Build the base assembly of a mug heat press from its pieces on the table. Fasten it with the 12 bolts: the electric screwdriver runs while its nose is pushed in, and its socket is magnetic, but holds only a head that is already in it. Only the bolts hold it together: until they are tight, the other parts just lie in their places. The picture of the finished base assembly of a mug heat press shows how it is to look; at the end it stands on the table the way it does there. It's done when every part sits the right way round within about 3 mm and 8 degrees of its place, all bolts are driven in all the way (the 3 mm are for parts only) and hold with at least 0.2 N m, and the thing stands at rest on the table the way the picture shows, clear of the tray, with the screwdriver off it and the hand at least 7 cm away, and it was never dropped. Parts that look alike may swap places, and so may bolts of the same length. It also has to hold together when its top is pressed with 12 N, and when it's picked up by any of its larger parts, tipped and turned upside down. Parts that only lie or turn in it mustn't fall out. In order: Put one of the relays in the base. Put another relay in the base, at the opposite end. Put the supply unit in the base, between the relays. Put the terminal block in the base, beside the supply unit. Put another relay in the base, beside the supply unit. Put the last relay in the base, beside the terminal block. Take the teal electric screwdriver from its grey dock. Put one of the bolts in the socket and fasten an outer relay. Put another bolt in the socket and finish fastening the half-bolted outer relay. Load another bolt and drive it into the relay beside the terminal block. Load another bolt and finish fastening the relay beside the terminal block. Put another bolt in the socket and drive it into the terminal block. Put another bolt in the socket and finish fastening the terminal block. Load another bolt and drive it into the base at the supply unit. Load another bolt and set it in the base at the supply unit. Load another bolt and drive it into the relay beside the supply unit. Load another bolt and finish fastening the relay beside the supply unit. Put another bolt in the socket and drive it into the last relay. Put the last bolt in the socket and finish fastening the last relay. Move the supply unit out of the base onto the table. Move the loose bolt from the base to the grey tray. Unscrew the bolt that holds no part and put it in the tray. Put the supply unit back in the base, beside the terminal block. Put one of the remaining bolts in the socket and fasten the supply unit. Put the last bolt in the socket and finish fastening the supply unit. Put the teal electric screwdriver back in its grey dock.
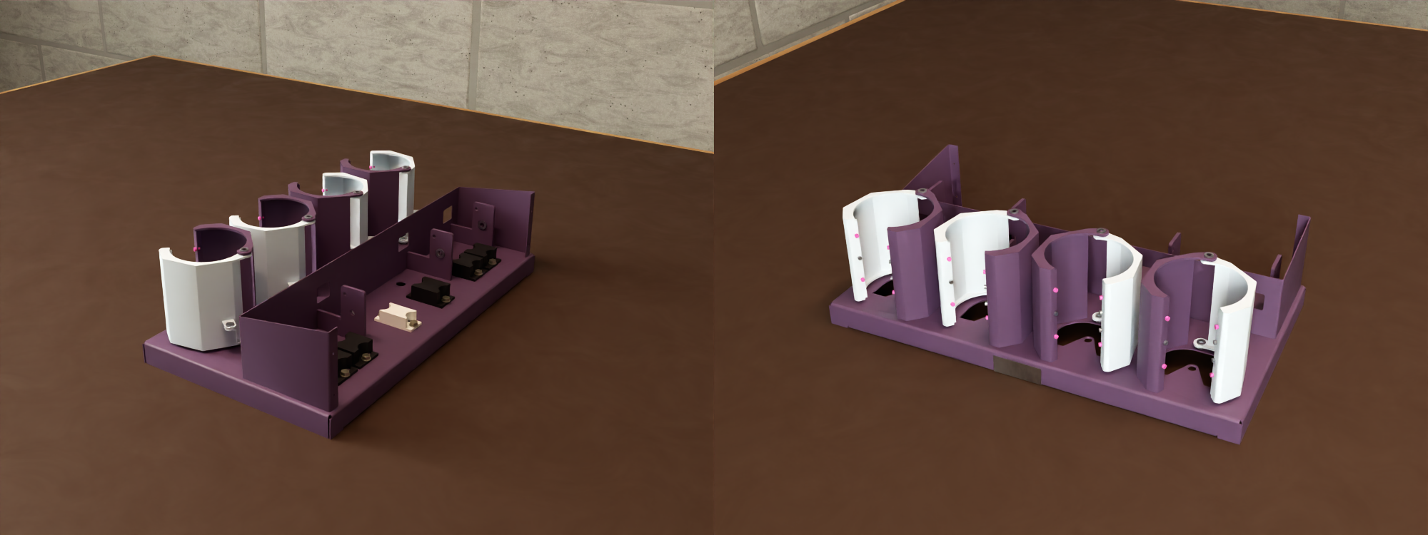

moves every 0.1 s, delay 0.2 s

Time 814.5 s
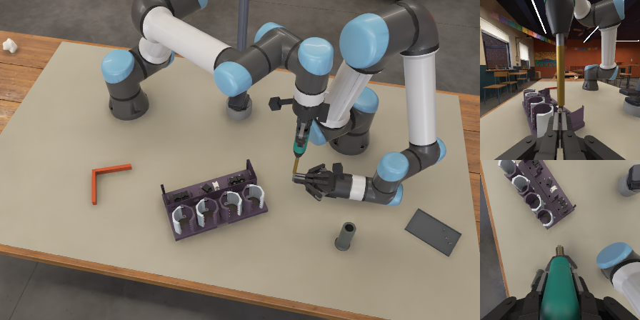C554 R543732435501600500527499596036 L545780435402500519519500598002

R500501500 L500500500
R500501500
L500499500
R501500500
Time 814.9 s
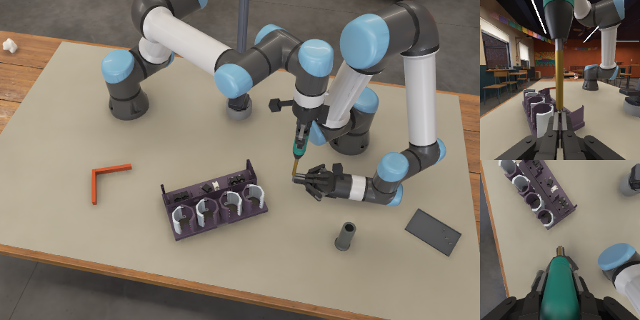C554 R543733435501600500527500596036 L545781435402500519519500598002

R502501500
R502501500
R501500499
hold
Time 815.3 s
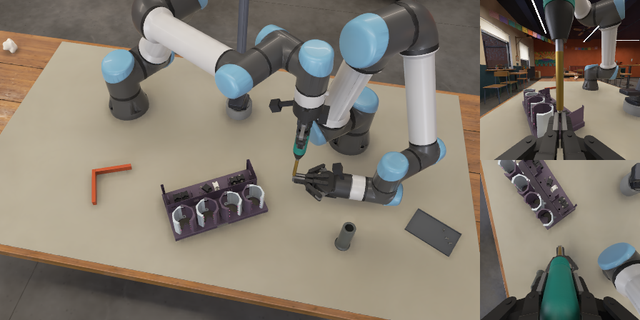C554 R544733435501600500527500596036 L545781435402501519519500598002

R499500500
hold
hold
hold
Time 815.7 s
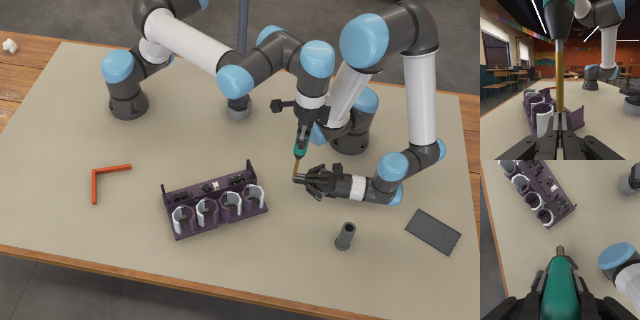C554 R544733435501600500527500596036 L545781435402501519519500598002

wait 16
R500498500
R500497500 L500500500500500501508
R500496500
R501496499
R502497499
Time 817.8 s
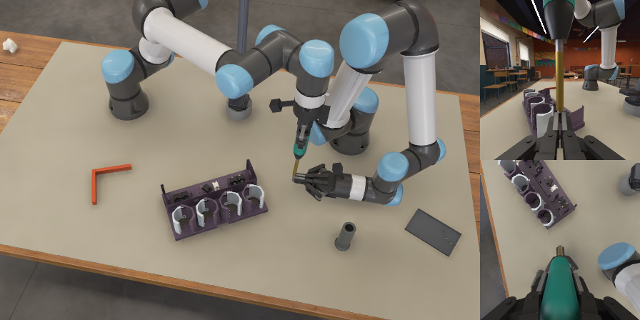C554 R544733435501600500527500596036 L545780435402500519519500598002

R502500500
R501502500
R500503500
hold
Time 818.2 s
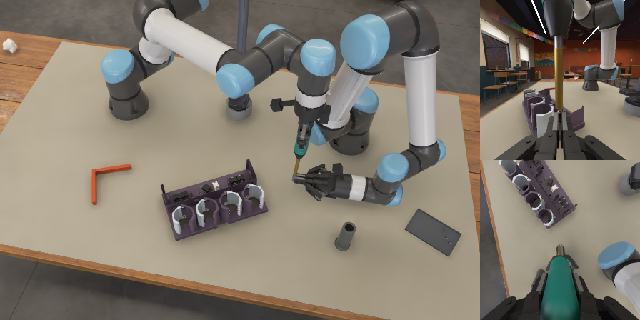C554 R544732435501600500527500596036 L545781435402500519519500598003

R500500500
R500499500
R498498500500501500500
R497499500500509500500
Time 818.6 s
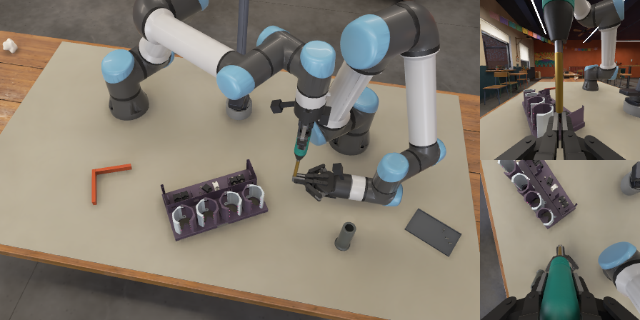C554 R544734435501600500527500596036 L545781435402500519519500598003

R498501500500519500500
R499501500500530500500
R499501499500539500500
R499501499500543500500
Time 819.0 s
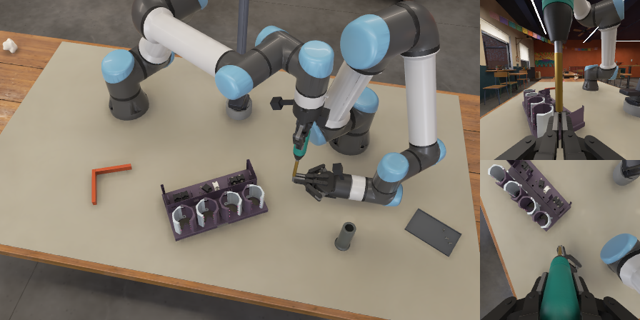C554 R544734435501600500546500589036 L545781435402500519519500598003

R500501499500543500500
R500501500500544500500
R500501500500543500500
R499500501500531500500
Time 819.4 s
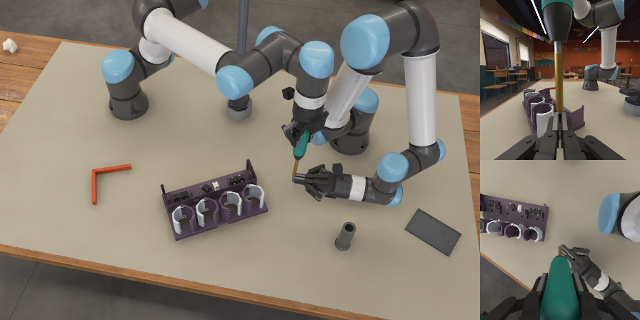C554 R543734434500600499590500543036 L545781435402500519519500598003

R499500501500515500500
R499500500500489500500
R500499499500466500500
R501499499500455500500
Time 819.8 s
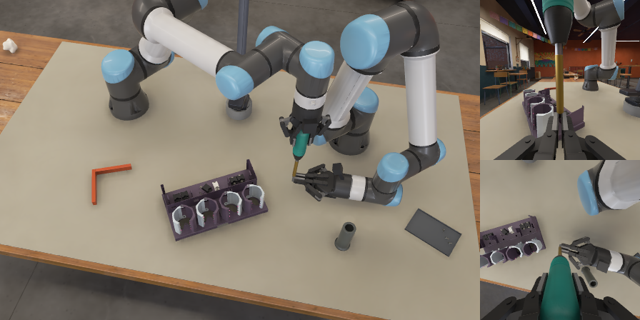C554 R543734435499600499600501510036 L545781435402500519519500598004

R502499500500452500500
R502499501500452500500
R501499502500454500500 L500500500
R501498502500462500500
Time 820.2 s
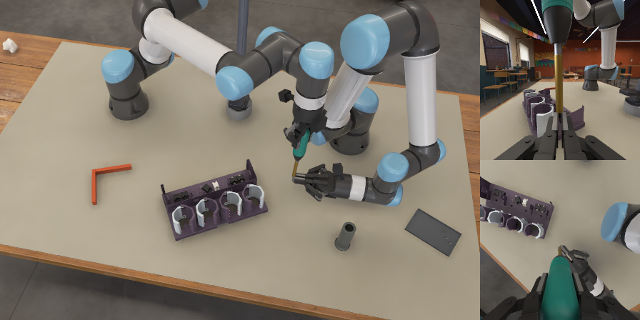C554 R543734435500600500571500570036 L545781435402500519519500598004

R500497501500473499500
R500494500500485499500
R500491500
R500490500
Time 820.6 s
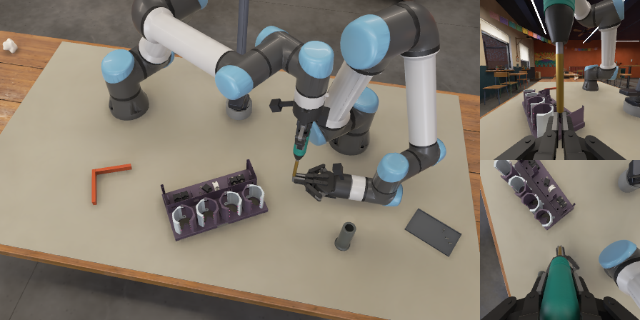C554 R544734435501600500529500596036 L545781435402500519519500598004

R500489500
R500492500
hold
hold
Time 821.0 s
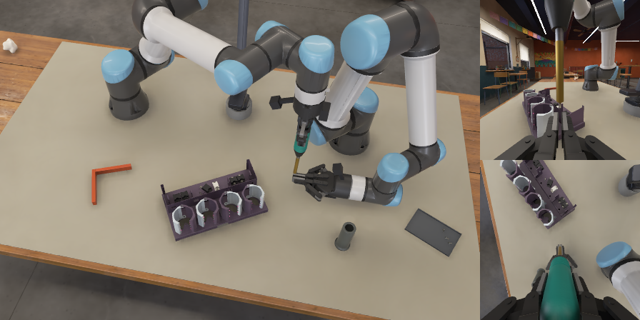C554 R544730435502600500527500596036 L545781435402500519519500598004

hold
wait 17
L500500500500500500495
hold
hold
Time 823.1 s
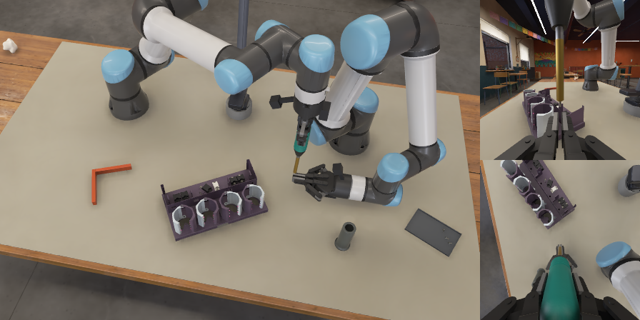C554 R544730435501600500527499596036 L545781435402500519519500598004

hold
hold
hold
hold
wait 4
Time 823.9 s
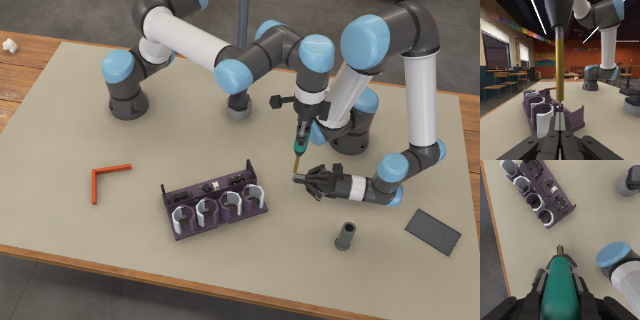C554 R544730435501600500527499596036 L545781435402500519519500598000

hold
hold
hold
hold
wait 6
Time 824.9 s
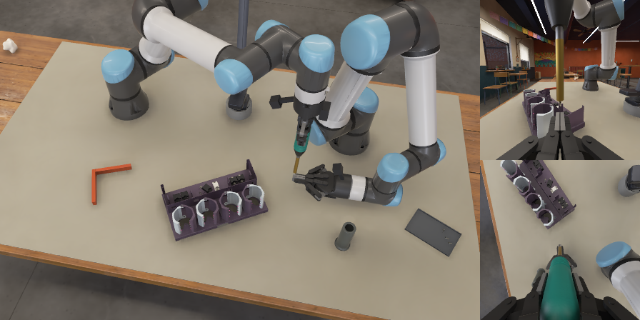C554 R544730435501600500527499596036 L545781435402500519519500598000

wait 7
R498498500 L502500500500500500514
R491495501 L511500498500500500510
R482494501 L521501496499500500500
R467498501 L531502493493499497500
R453505502 L538504492487499493500
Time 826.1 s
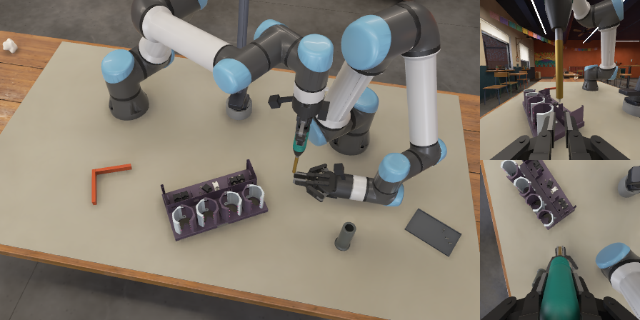C554 R542729435501600500527499596036 L547781435402500519519500598014

R447507502 L544506490479500489500
R446508502 L547507487473500485500
R446508502 L550508486471502483500
R446508502 L551509487471504482500
